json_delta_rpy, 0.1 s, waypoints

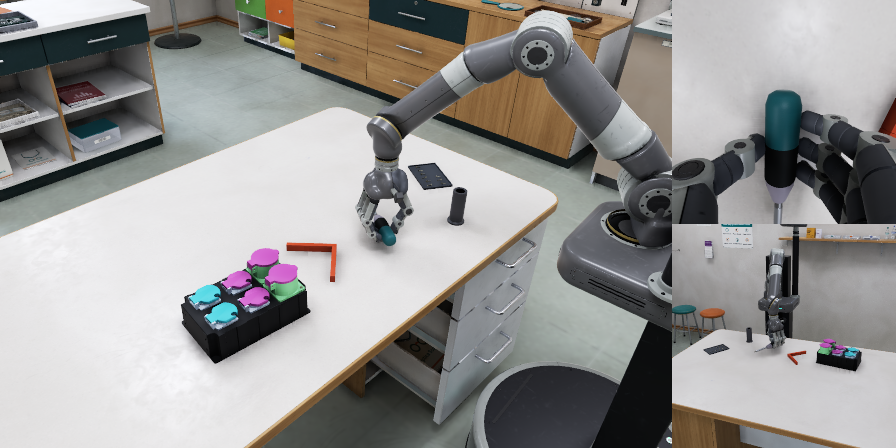R 595 199 53, -5 4 -100, 58 82 0, 29, tips 0 -30 176, 30 23 178, 0 23 178, -30 23 178. Base. Camera -129 1197 915, 55 -61 -57, -74 -67 1

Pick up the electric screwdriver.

{"arm": {"position": {"x": 10.9, "y": 77.3, "z": 90.0}, "rotation": {"roll": 13.9, "pitch": 17.9, "yaw": -17.1}, "grip": 0.09, "thumb": {"thumb_x": 0.0, "thumb_y": 24.8, "thumb_z": -8.5}, "index": {"index_x": 0.0, "index_y": -12.2, "index_z": -4.7}, "middle": {"middle_x": 0.0, "middle_y": -17.5, "middle_z": -6.7}, "ring": {"ring_x": 0.0, "ring_y": -12.0, "ring_z": -3.9}}}
